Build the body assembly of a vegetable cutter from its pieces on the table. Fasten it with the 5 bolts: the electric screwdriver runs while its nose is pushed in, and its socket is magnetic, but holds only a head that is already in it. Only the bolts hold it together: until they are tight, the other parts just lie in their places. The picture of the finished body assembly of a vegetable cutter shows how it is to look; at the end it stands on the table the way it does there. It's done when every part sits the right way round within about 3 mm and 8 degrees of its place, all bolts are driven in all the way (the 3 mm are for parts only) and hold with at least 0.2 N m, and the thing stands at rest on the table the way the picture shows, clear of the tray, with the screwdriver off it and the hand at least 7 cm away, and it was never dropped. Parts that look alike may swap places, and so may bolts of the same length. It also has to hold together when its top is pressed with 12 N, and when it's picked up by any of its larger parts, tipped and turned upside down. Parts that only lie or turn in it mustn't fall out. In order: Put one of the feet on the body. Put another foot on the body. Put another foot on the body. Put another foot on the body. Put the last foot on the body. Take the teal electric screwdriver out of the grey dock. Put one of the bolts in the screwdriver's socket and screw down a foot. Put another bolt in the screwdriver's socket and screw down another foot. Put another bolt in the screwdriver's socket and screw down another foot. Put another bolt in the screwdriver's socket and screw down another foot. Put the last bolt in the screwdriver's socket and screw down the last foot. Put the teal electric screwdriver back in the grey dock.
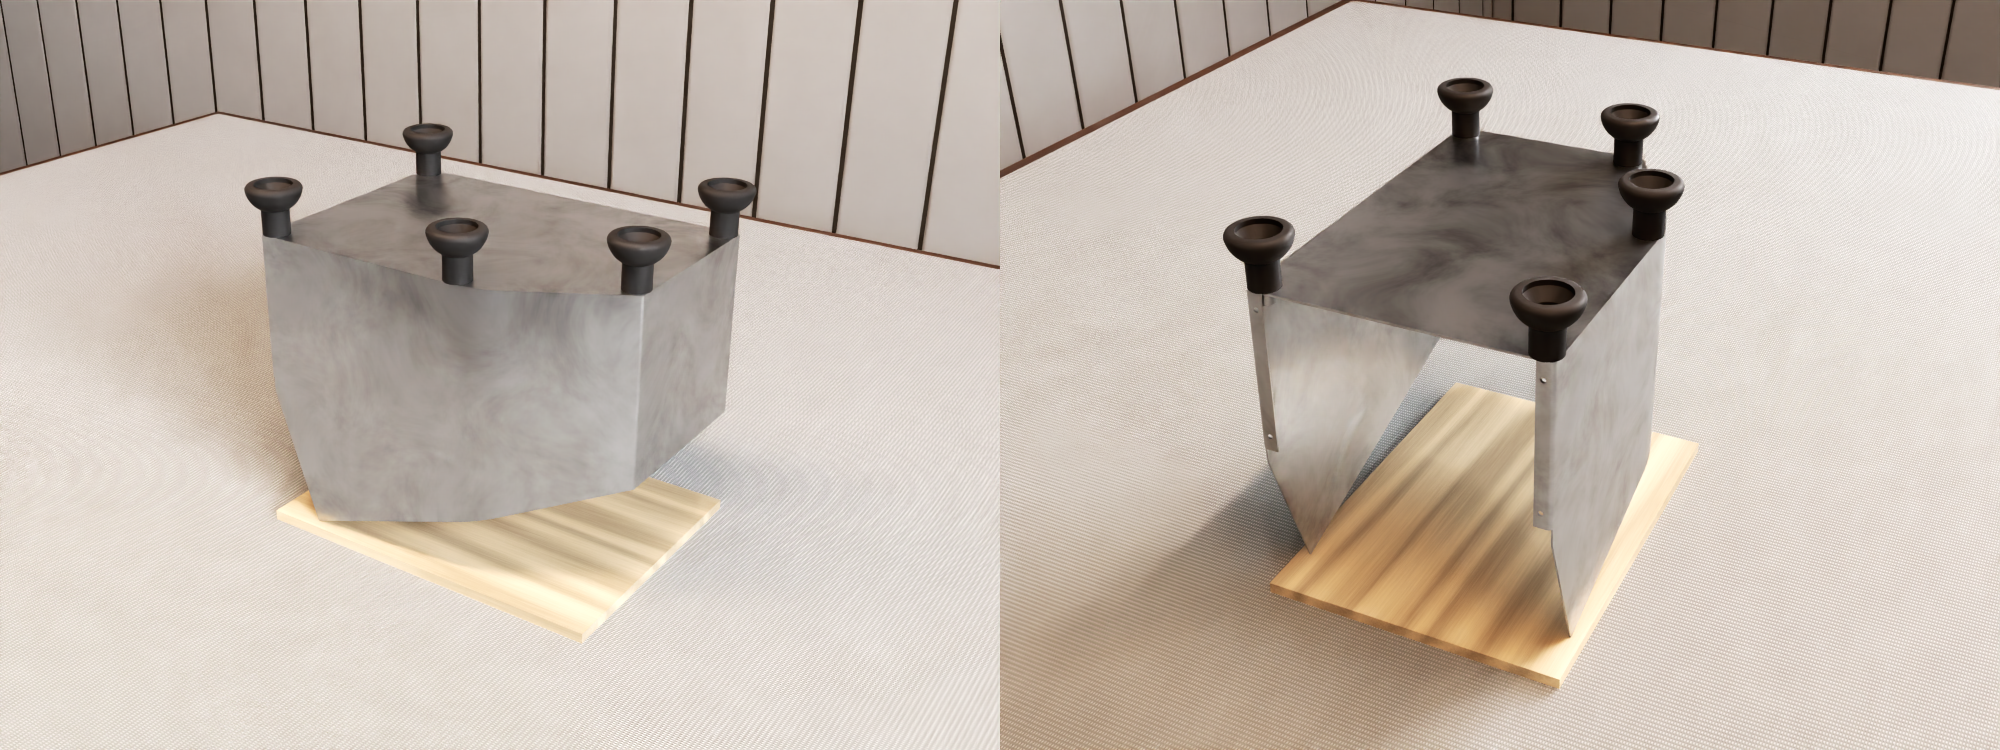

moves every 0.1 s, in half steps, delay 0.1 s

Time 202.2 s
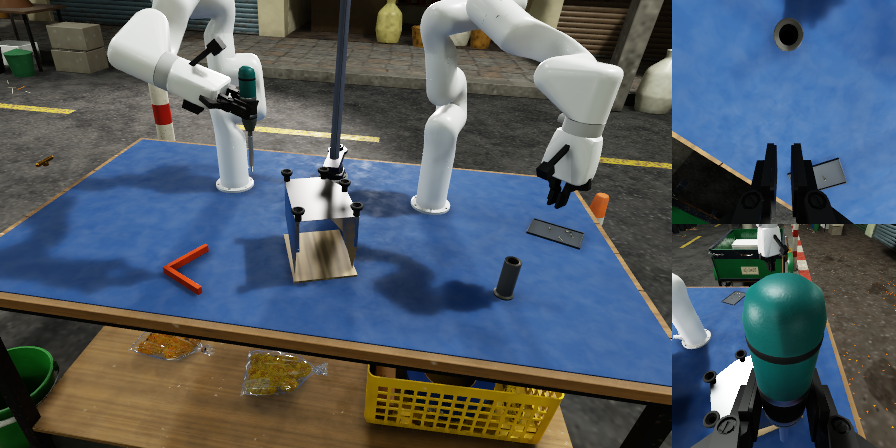C532 R456574480593535485484500401034e409536594 L628618469499600500438499578011e574536559

R575500488 L553524516500428500500
R577500488 L553526522500428500500
R571502487 L547524522498432498500
R571504489 L544526525500430498500
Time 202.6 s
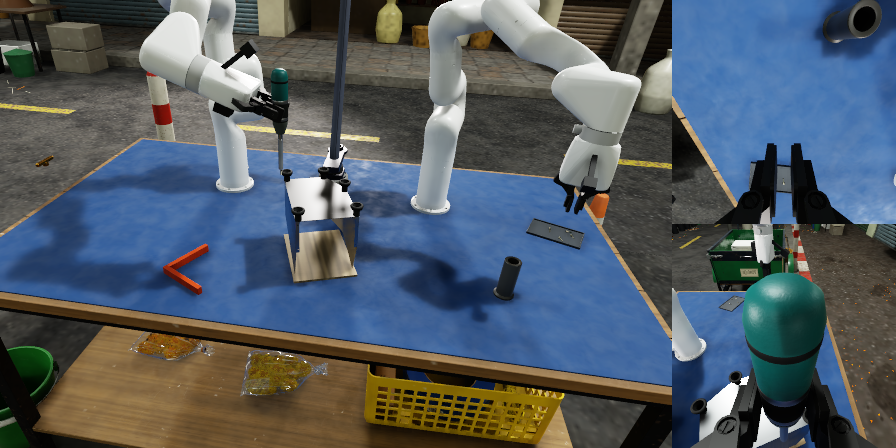C532 R472574478593535486484501401034e411535592 L639623473499600499406499535011e579535557

R573508489 L542524531500430500500
R573508487 L537522535500432500500
R573510485 L537522539500430500500
R575512490 L533526543500430500500e504500506
